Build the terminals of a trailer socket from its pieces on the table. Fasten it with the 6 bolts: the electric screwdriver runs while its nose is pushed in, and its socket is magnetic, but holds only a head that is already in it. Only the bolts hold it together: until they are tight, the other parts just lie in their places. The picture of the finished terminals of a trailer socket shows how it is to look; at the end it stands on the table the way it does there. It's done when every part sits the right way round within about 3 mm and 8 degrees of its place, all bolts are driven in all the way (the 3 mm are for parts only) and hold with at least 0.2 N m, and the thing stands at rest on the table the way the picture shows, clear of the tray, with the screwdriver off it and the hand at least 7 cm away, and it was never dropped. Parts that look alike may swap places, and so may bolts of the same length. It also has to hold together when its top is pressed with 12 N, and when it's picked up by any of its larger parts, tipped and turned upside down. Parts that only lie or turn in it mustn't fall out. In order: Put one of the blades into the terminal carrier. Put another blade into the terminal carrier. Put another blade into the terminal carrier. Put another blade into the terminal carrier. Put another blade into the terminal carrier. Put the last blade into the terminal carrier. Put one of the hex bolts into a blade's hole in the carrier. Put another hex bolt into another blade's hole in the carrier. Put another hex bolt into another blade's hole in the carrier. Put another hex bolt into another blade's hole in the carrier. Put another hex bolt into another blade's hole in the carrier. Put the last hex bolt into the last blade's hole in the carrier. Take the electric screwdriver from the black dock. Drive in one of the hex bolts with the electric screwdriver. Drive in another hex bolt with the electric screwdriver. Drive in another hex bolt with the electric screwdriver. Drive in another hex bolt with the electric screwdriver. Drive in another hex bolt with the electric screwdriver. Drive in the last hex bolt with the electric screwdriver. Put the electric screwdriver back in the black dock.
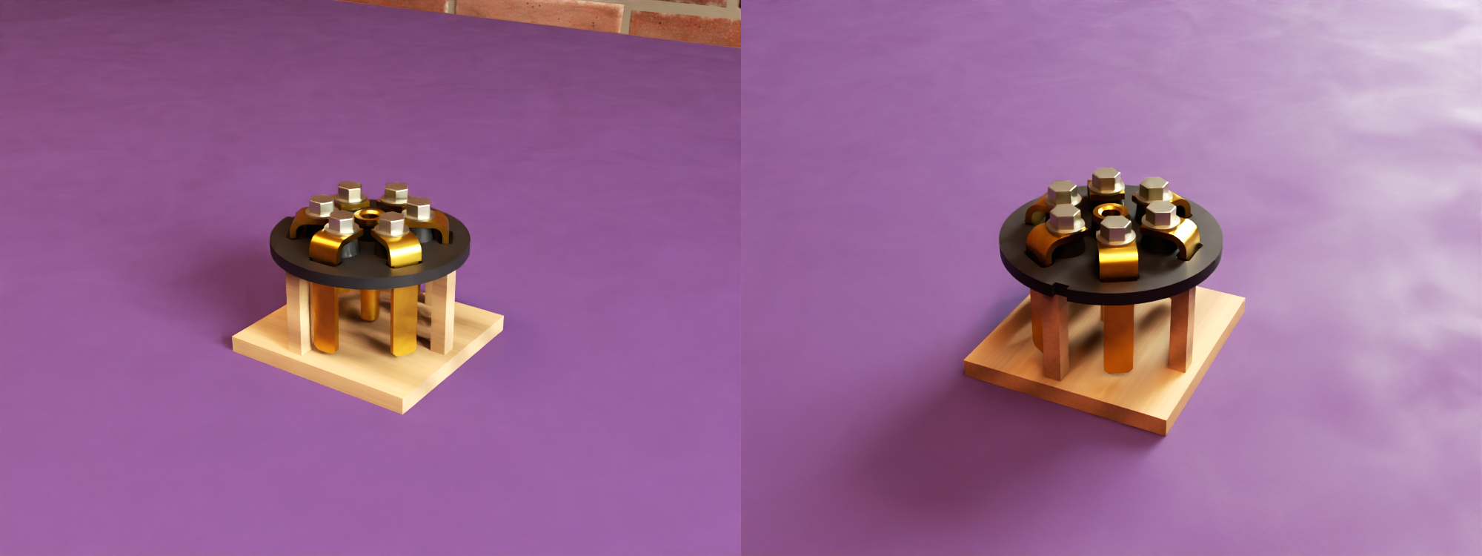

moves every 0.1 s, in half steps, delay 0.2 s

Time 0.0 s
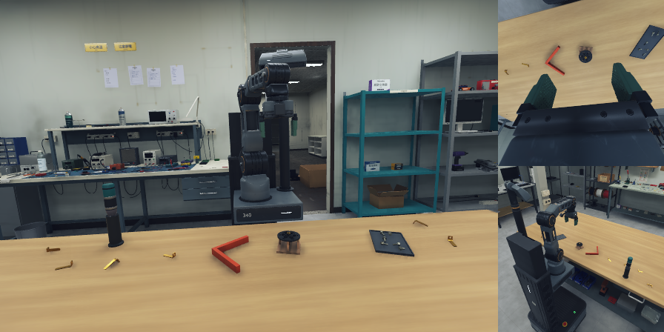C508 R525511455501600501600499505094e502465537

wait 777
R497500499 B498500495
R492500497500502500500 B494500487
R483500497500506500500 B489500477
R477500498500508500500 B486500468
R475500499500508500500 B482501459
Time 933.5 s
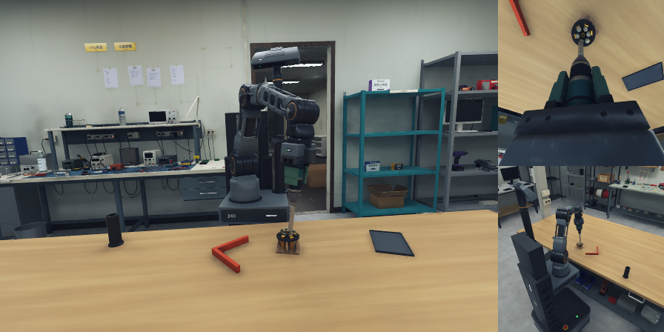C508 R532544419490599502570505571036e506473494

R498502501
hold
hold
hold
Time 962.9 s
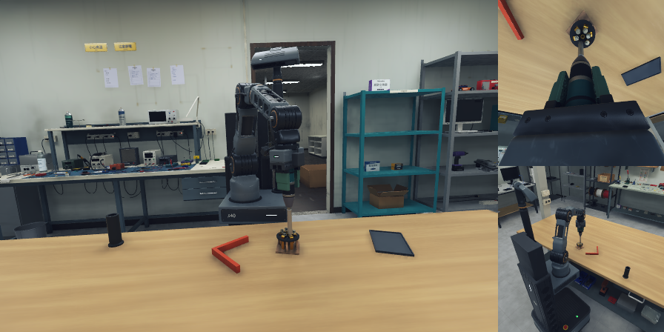C508 R527547420502600499572499570036e502471497

R500538500
R500540500
hold
R499542498
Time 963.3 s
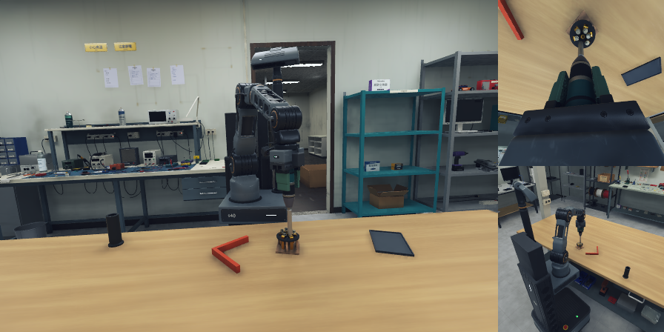C508 R527548421502600499572499570036e502471497

hold
R499542498
hold
hold
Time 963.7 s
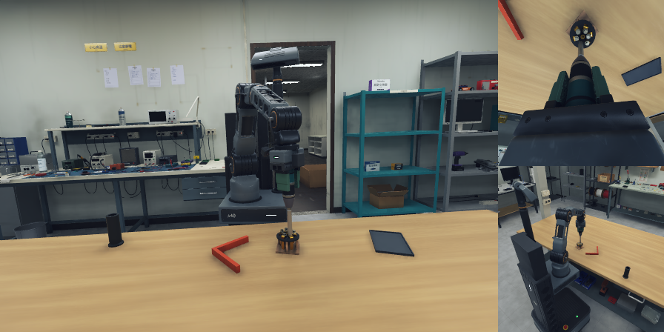C508 R527548421502600499572499570036e502471497

R500542500
hold
hold
hold
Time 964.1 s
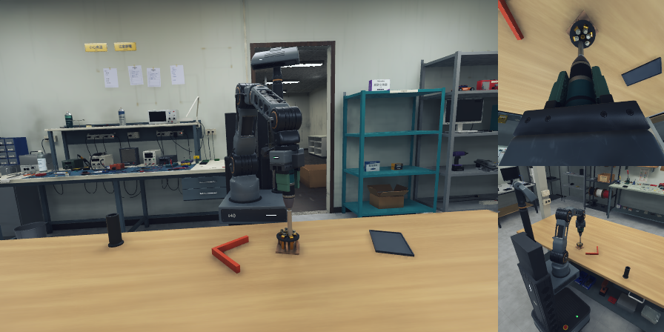C508 R527548421502600499572499570036e502471497

hold
hold
hold
hold
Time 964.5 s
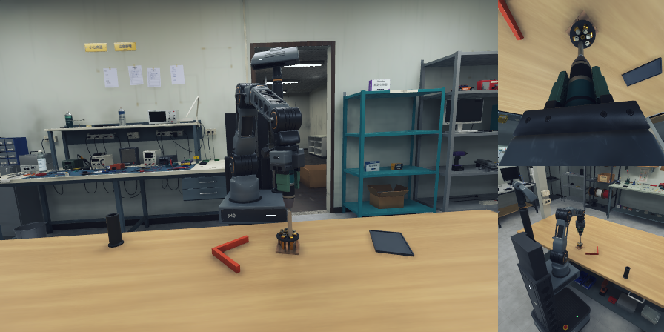C508 R527548421502600499572499570036e502471497

hold
hold
R499538498
hold
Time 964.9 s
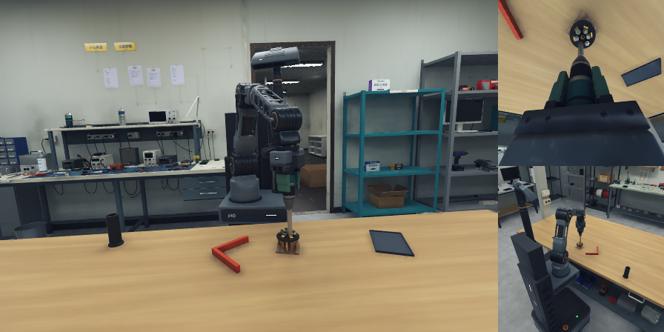C508 R527548421502600499571499570036e502471497

hold
hold
hold
hold
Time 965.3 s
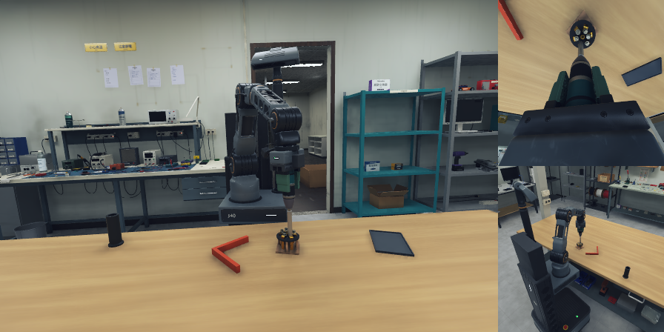C508 R527548421502600499572499570036e502471497

hold
hold
hold
hold
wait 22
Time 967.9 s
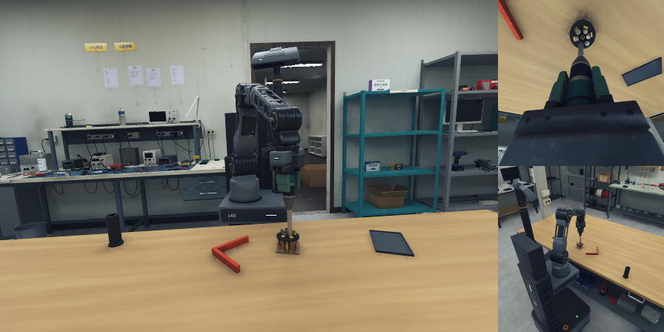C508 R527548421502600499572499570036e502471497

hold
hold
hold
hold
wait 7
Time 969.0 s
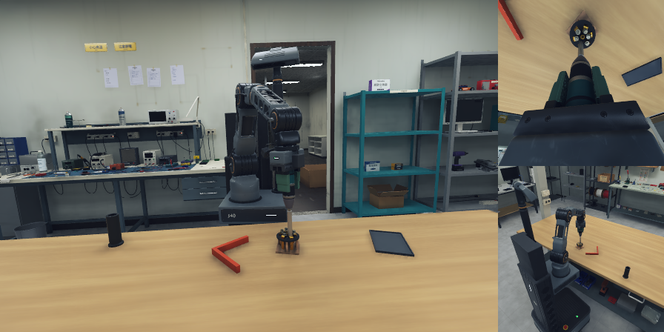C508 R527548421502600499572499570036e502471497

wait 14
R498540501500500500500
R497544504497500499500
R495546509495500498500
R495548513490500498500
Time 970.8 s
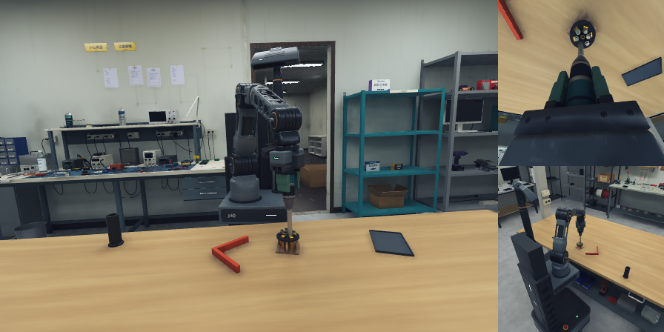C508 R527548421503600499572499570036e502471497

R493550519487500495500
R490550525484500494500
R486552531480502492500
R487554533479500493500
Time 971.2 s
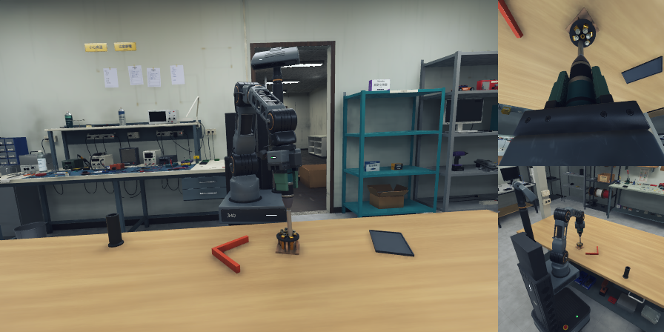C508 R526549423506599490572503570035e500469503

R485556534479500493500
R486556531479500493500
R486556527483500493500
R490550520489500496500
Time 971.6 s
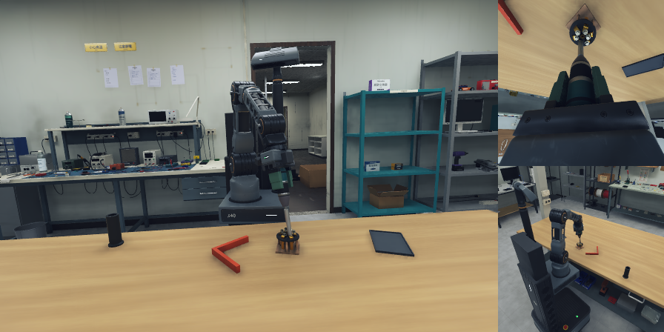C508 R524550430513595471573511568035e495465517

R493540512496500500500
R493528508498500501500
R495518503
R497508499
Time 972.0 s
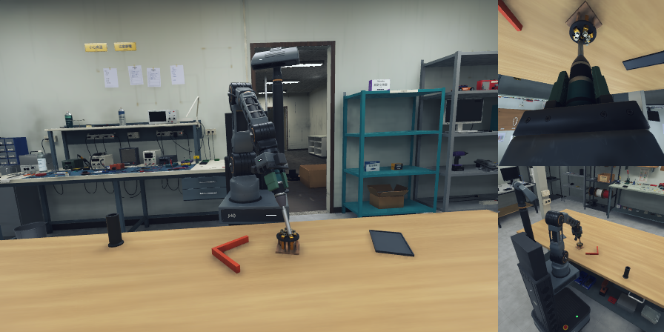C508 R521552435520588456574516566035e492465527

R499498498
R498490496509502505500
R501486493510500506500
R503482492510500506500
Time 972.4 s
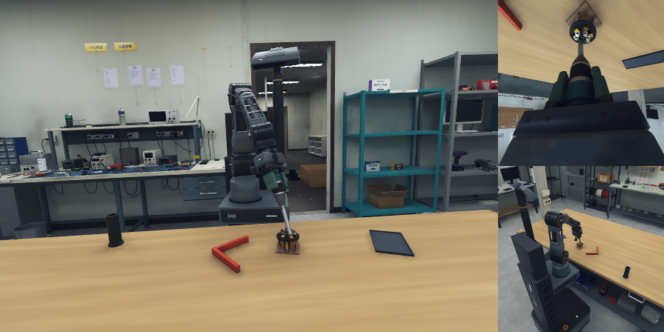C508 R521551435520588456574516566035e492465528

R506478486512500506500
R509478478519500507500
R514480469525500510500
R515478466528500511500
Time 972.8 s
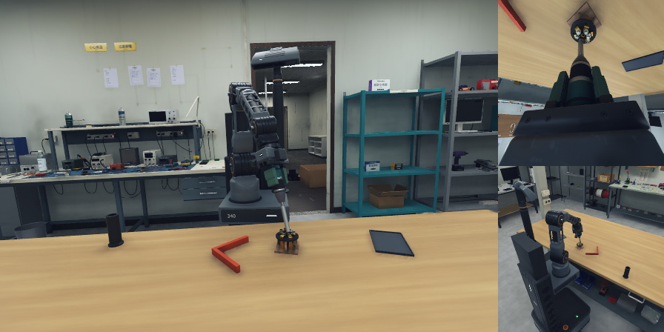C508 R522547434516592464573514567035e493465525

R517484465529500510500
R517492465528500511500
R514496469522500509500
R510498475517500507500
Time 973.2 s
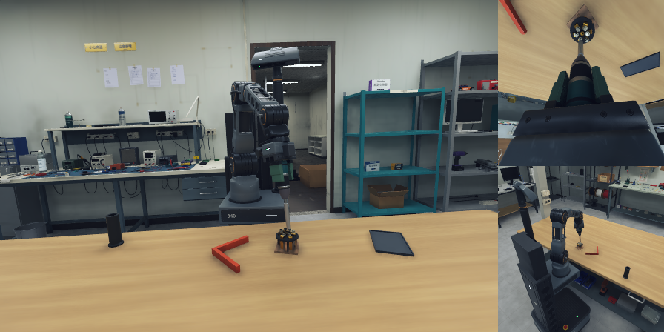C508 R525543427508598484572505569035e497466512

R506498484512500503500
R505500491507500501500
R501498497503500501500
R500498500
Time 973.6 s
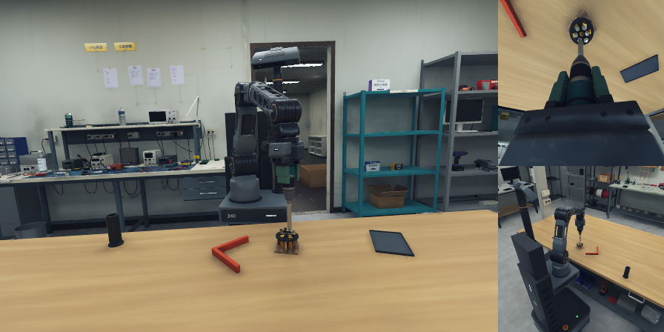C508 R528543421502600498572500569035e501470500

hold
hold
hold
hold
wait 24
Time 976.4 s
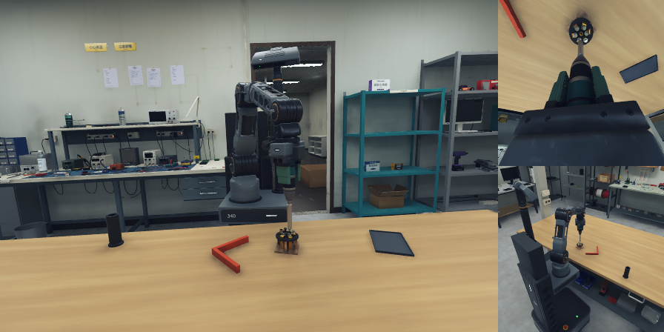C508 R528543421502600499572499569035e501470499

hold
hold
hold
hold
hold
hold
hold
hold
R500498500
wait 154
R504498500502498504500
R511498499503498507500
R521498497503496512500
R527500496505494515500
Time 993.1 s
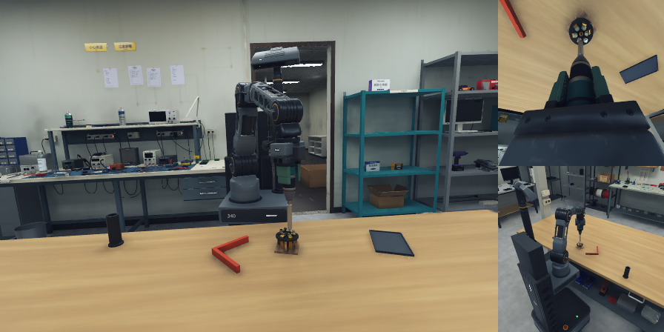C508 R528543421501600500572500570035e502470499

R533500495507494519500
R538502495508492521500
R539504497508492521500
R532504498507494519500
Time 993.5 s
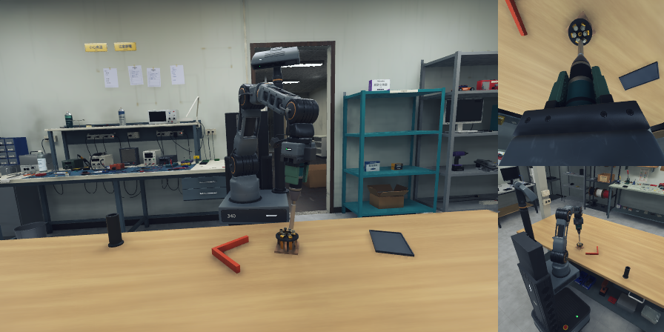C508 R533543420490599503569505573035e506473494

R524506499505496515500
R517506498503496512500
R511506499503496507500
R504506500502498504500
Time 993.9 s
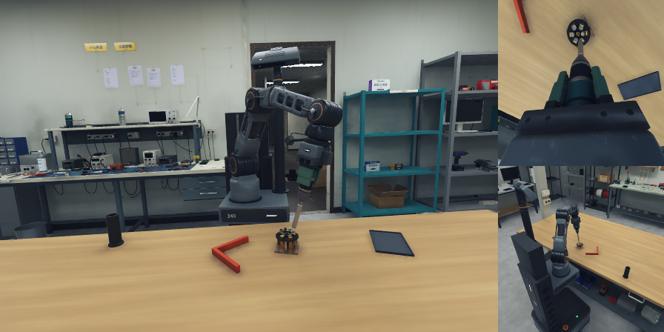C508 R541545420475597508564510576035e513478489

R501506502
R499502503
R498500501
hold
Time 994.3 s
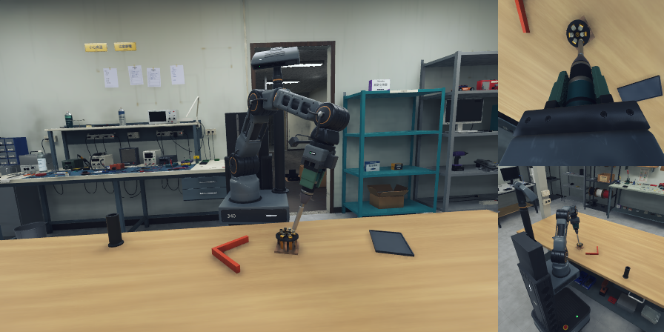C508 R542546420472596508562512577035e515479487

hold
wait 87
R500500500
hold
R500502500
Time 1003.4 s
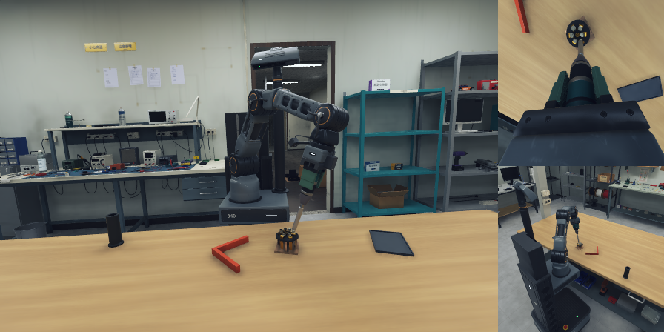C508 R542547420472596508562512577035e515479488

hold
R498500501
R498500501
R498500501
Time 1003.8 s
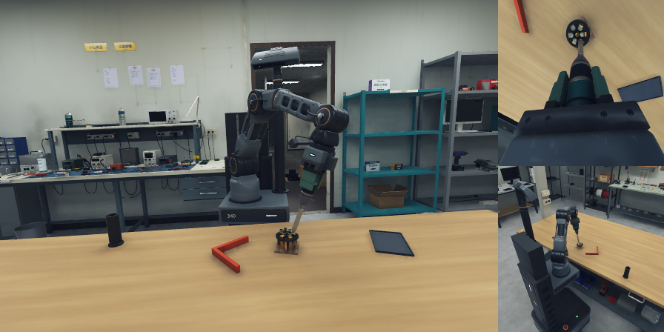C508 R542547420472596508562512577035e515479487

R500500500
R498502501
hold
R498502501
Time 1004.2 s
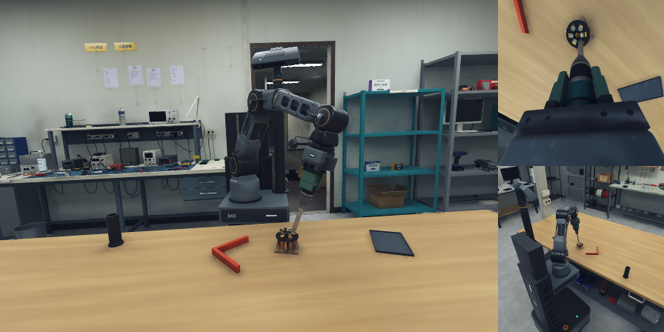C508 R542548420472596508562512577035e515479487

hold
hold
hold
hold
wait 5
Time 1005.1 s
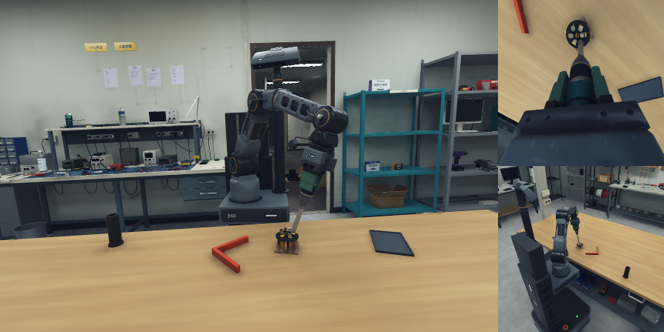C508 R542548420472596508562512577035e515479487

hold
hold
hold
hold
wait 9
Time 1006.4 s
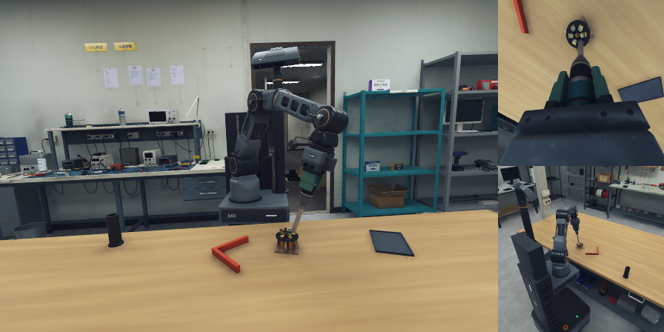C508 R542548420472596508562512577035e515479487

hold
hold
hold
hold
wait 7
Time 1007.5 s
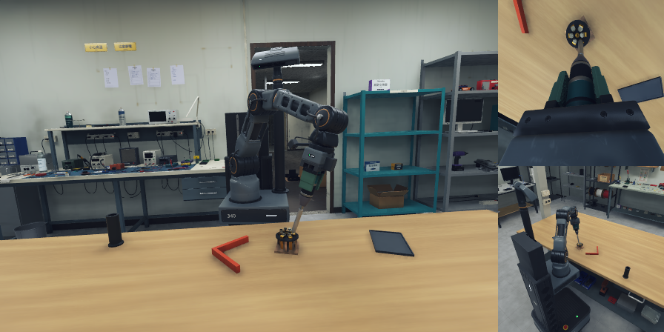C508 R542548420472596508562512577035e515479487

hold
hold
hold
hold
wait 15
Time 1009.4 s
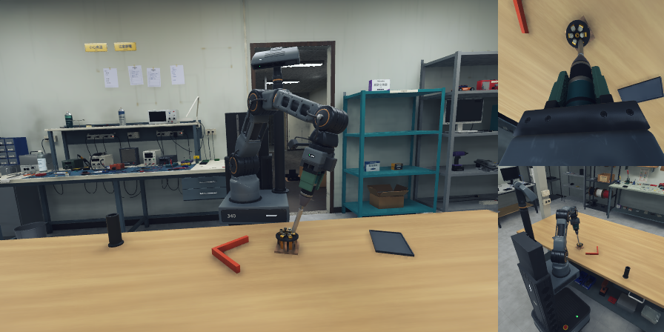C508 R542548420472596508562512577035e515479487

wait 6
R492500502498500496500
R485498505497500488500
R478496506495500485500
R478496506495500485500
R478496506495500485500
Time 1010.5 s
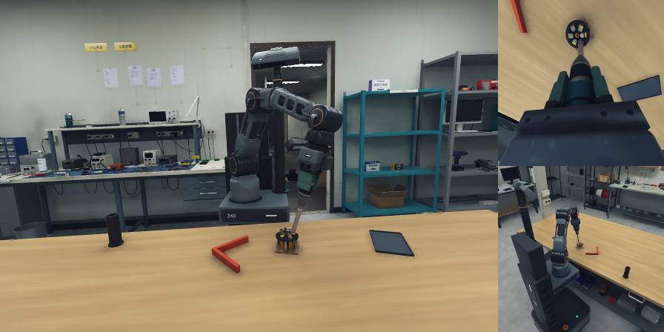C508 R539548421477597506563510577035e513477489

R477498507494500483500
R477498507495500485500
R478500506495500485500
R478502506495500485500
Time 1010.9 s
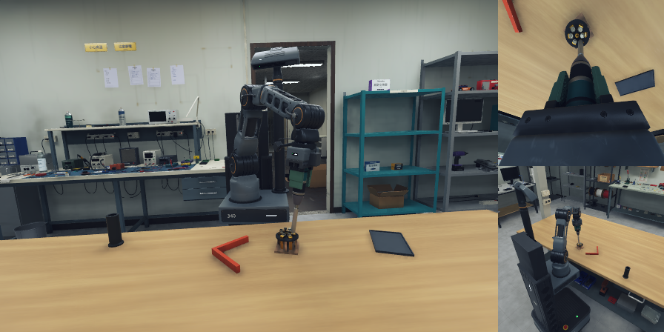C508 R535547422490599503564504577035e507473494

R478500506495500485500
R484504503497500488500
R494510501
R500514500
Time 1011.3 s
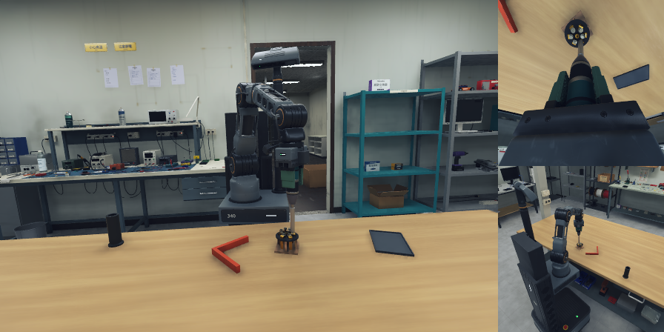C508 R530546423502600500564499577035e503470499

R502516499
R500518500
R502522499
R502526499
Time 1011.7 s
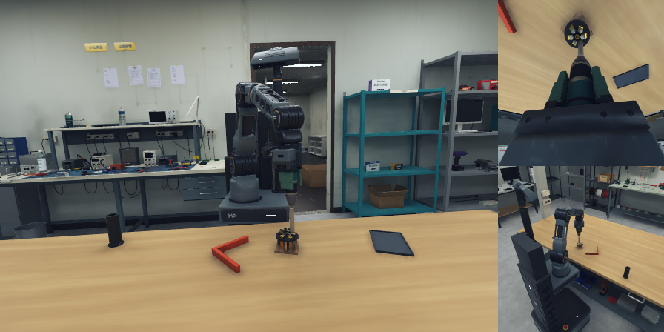C508 R530547423503600499564499577035e502470500

R501530497
R499532498
R499534498
R500536500
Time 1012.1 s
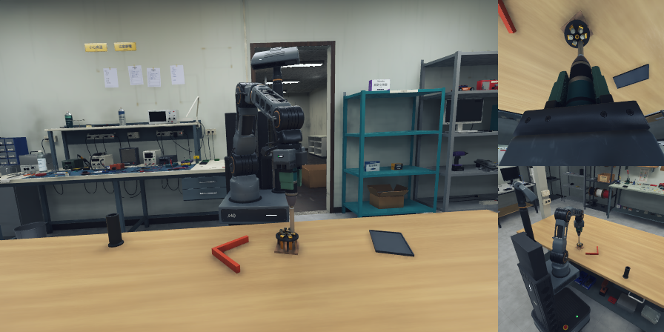C508 R530548423503600499564499577035e502470499

R500538500
hold
R499538498
R501540497
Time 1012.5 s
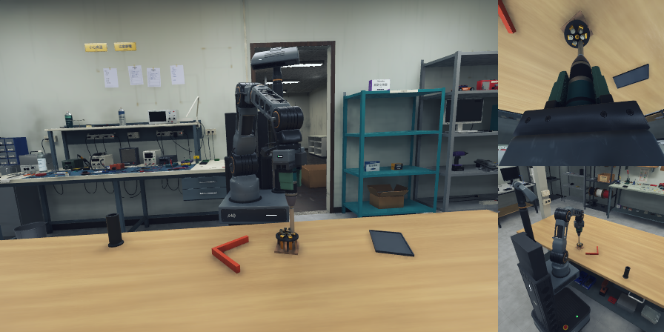C508 R529548424503600499564499577035e502470500

hold
R502540499
R500540500
hold
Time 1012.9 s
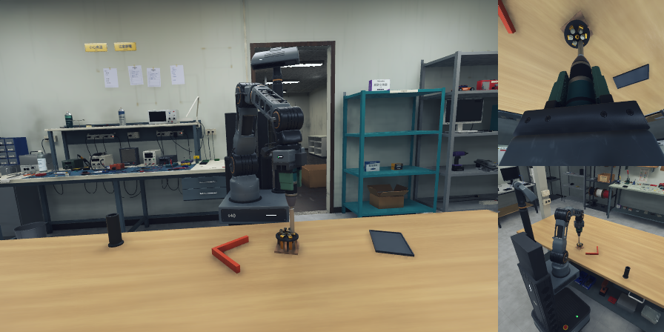C508 R530548423503600499564499577035e502470499

R500540500
hold
R500540500
hold
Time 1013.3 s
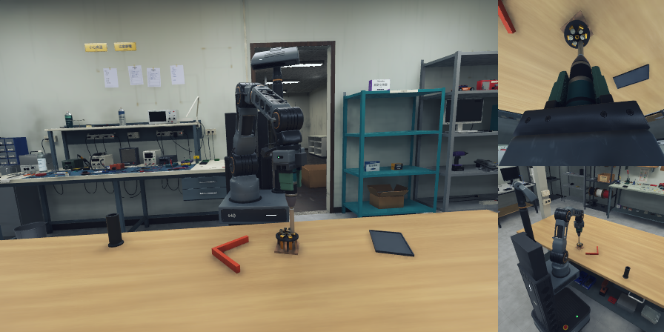C508 R529548424503600498564499577035e502470500

hold
hold
hold
hold
